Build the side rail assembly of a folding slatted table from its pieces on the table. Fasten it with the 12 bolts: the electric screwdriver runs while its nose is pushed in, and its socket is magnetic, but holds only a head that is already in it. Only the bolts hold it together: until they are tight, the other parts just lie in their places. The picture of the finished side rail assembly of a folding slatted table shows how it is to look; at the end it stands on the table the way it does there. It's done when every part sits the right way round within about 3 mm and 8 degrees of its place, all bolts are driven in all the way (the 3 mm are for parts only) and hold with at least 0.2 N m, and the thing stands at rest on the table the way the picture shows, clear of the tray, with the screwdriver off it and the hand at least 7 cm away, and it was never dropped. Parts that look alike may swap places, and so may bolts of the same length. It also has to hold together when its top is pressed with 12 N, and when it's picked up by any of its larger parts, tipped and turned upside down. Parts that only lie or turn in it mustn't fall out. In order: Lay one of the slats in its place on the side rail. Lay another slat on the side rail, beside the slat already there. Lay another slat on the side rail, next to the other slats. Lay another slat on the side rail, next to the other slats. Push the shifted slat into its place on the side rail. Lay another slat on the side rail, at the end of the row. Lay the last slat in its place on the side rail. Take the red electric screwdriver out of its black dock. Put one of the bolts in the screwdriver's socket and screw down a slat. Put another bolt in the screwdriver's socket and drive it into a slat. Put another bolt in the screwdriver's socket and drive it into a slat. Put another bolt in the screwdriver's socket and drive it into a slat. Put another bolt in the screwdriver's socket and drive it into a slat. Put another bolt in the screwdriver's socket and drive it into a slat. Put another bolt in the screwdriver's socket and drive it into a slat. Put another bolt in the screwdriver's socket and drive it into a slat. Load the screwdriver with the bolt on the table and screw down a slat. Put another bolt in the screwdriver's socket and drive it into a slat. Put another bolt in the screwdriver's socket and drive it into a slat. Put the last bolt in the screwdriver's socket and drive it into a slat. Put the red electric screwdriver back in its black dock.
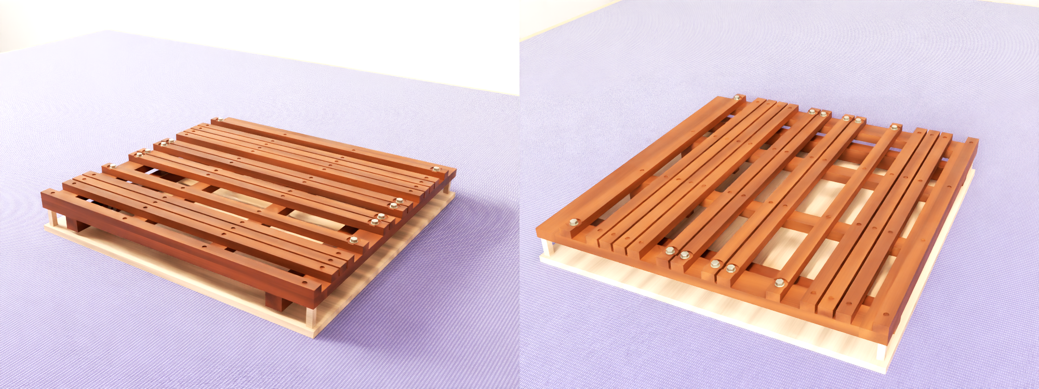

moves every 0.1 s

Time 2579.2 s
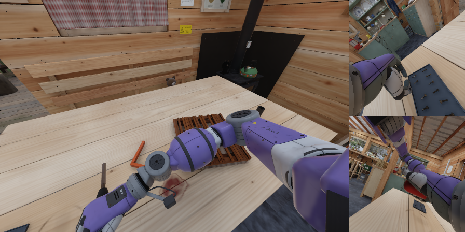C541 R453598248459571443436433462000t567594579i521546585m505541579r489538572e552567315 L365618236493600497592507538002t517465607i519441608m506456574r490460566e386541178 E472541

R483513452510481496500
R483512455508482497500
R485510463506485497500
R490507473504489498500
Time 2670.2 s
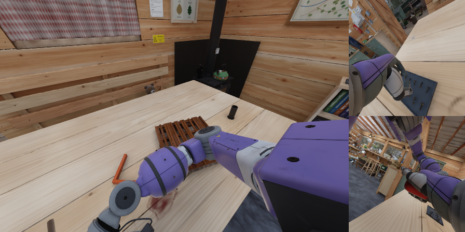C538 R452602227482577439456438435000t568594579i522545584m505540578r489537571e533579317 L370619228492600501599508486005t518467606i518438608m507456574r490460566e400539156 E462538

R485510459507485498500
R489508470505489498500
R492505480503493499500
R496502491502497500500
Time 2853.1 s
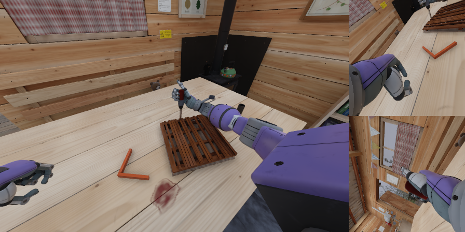C539 R497572381417464457458489590000t568594579i521544583m504539577r489536570e569574313 L403596281500600500486500401004t518467606i518439608m507456574r490460566e387543185 E465539

R499473493502500499500 L475509468502515498500i500501500
R497471486506501498500 L468512460503519497500
R492485471512502497500 L465512457504520497500t500498499i500502499m500500499
R487501456518502496500 L464512456504521498500t500495498i500504498m500500497r500500497
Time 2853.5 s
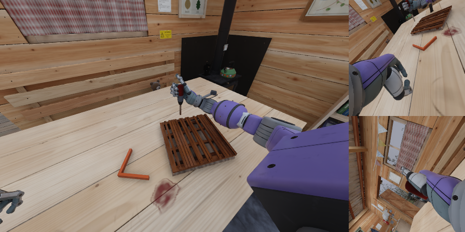C539 R495560370416472454458480589000t568594579i521544583m504539577r489536570e579566310 L391596263505600504461505408002t518465606i518440607m507456573r490460566e391537170 E465539

R485511450520501496500 L465513455505522498500t500493497i501507497
R486511451521500496500 L467513456505522498500t501495498i501504498m500500497r500500497
R484513449521499496500 L467513456505521498500t501496498i501504498m500500497r500500497
R483512450521498497500 L470516460504519499500t499505503i499496503m500500502r500500503e499503504
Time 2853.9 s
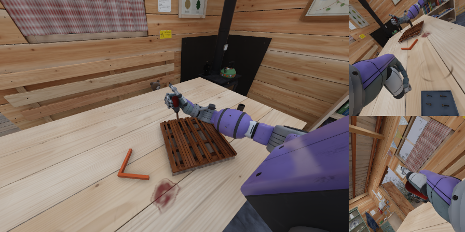C539 R488566349415491449457457579000t568594579i521544583m504539577r489536570e587568303 L377601245510599509436514425000t518459603i519446605m507456569r490460562e393538166 E465539

R483512449521497497500 L478525471503514499500m500500502
R484510450521496497500 L487532485501508500500
R484511449520495497500 L495533494m499500502
R484511450520494497500 L498524500t500501500
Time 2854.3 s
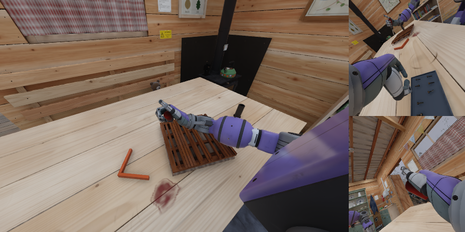C539 R481576329417510445452438561000t568594579i521544583m504539577r489536570e589575299 L371618240512599510428515432001t517465607i518441608m506456573r490460566e390547172 E465539

R484512450520493497500 L499513501m500500502
R485512451520492497500
R484511450519492497500
R484511448519491498500e495506500
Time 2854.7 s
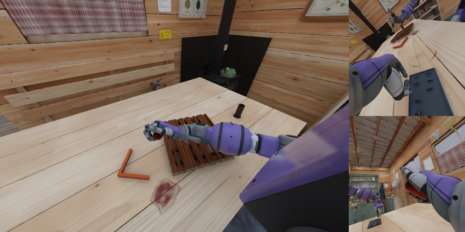C539 R475577306424529441444426536000t568594579i521544583m504539577r489536570e590572297 L372616239511599510428515432001t517465607i518441608m507456574r490460566e392544171 E465539

R485511450518490498500
R484512450518489497500
R484512450518488497500
R484512450517487498500
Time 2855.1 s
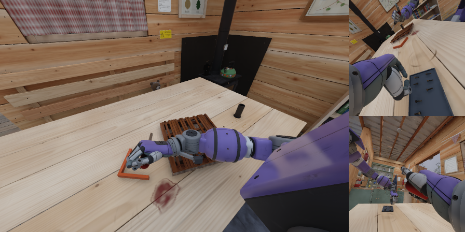C539 R469583284435546440439421507000t568594579i521544583m504538577r489536570e586574299 L372615239511599510428515432001t517465607i518441608m507456574r490460566e392543171 E465539

R484512450516486498500
R483512448516485498500m501501492
R482511450515485497500
R483511452514485497500
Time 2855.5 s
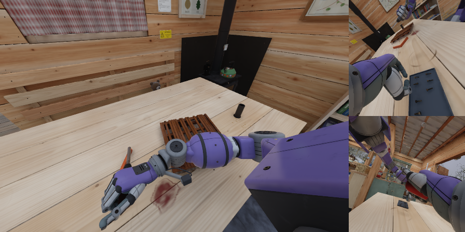C539 R462589263449560438439424477000t568594579i521544583m505538577r489536570e574575305 L372615239511599510428515432001t517465607i518441608m507456574r490460566e392543171 E465539

R483513452513484498500
R483514452512484498500
R482514451512483497500e444503512
R483513451511482497500
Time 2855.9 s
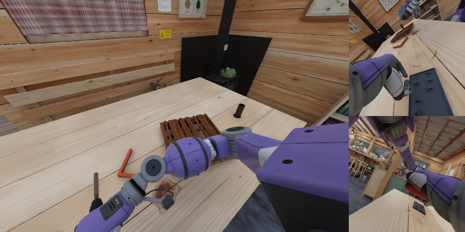C539 R454599243465571439446432451000t568594579i521544583m505538577r489536570e554582312 L371620241511599510428515432001t517465607i518441608m507456574r490460566e390548173 E465539

R483513449510482497500
R483512449509482498500
R485511454508483498500
R488509461507485498500
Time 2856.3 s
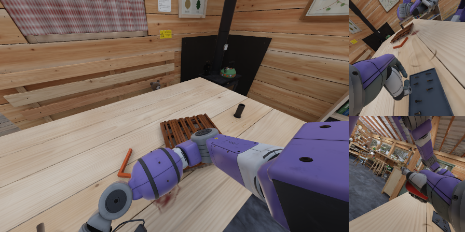C539 R448605223483579441459440432000t568594579i521544583m505538577r489536570e528583310 L371620241511599510428515432001t517465607i518441608m507456574r490460566e390548173 E465539

R491506473504490498500
R494504482503493499500
R497502493
R499500498
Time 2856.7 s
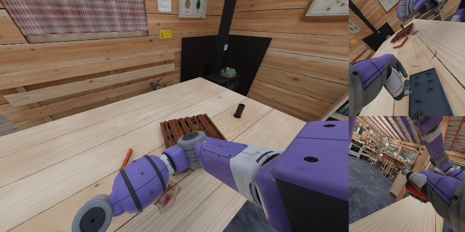C539 R446607216489581442464442426000t568594579i521544583m505538577r489536570e517583307 L371620241511599510428515432001t517465607i518441608m507456574r490460566e390548173 E465539

hold
hold
R500499500501500501500
hold
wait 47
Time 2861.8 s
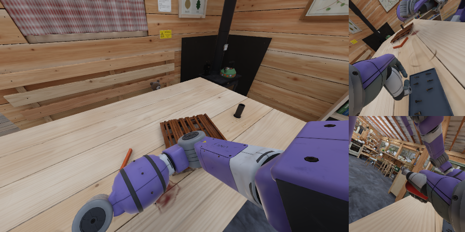C539 R446606216488581442465442426000t568594579i521544583m505538577r489536570e517582307 L371620241511599510428515432001t517465607i518441608m507456574r490460566e390548173 E465539

L501503500500499500500
L502508499498496502500
L502513498497493503500t500501500i500499500
L502517498496492504500
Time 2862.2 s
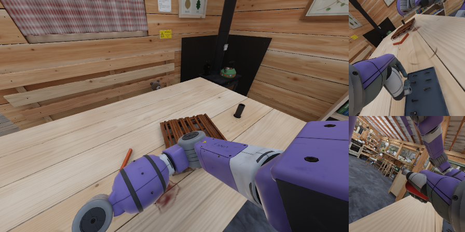C539 R446606216488581442465442426000t568594579i521544583m505538577r489536570e517582307 L372624240508599507432511427002t517466606i518441608m507456574r490460566e391548171 E465539

L502517499496494504500
L501513500498496502500
L500510499
L501508499e499499503
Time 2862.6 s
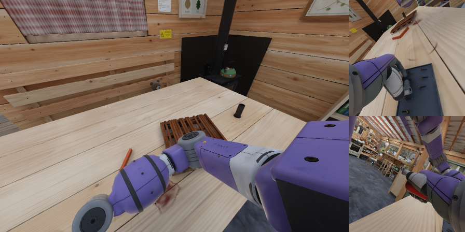C539 R446606216488581442465442426000t568594579i521544583m505538577r489536570e517582307 L372629240505600505436507424003t517466606i518440608m507456574r490460566e391549171 E465539

L500507500
L500505500
L501505499
L501504499
Lt501501501
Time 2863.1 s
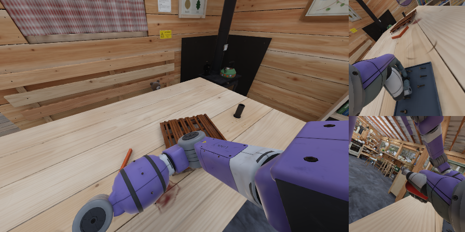C539 R448602215489581442465442426000t568594579i521544583m505538577r489536570e518578306 L373626238505600505436507423002t517465605i518440607m507456574r490460566e392544170 E465539

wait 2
Lt501501502
Li499499500
Lt502501502
hold
Lt501501501i500501500
Lt501498500i501503499m500500499r500500499
Lt501496499i501505498m500500497r500500497
Lt501495499i501505498
Lt501496499m500500497r500500497
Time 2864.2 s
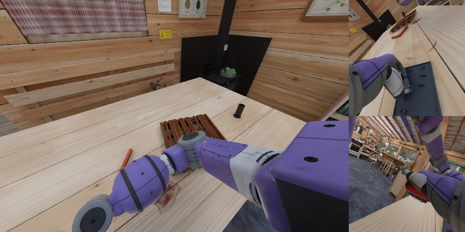C539 R448602215489581442465442426000t568594579i521544583m505538577r489536570e518578306 L373627238505600505436507423000t518461604i519445606m507456571r490460563e392545170 E465539

Li500503499m500500497r500500497
Lt500498500m500500497
Lt500498500i500502500m500500497r500500497
Li500503500m500500497r500499497
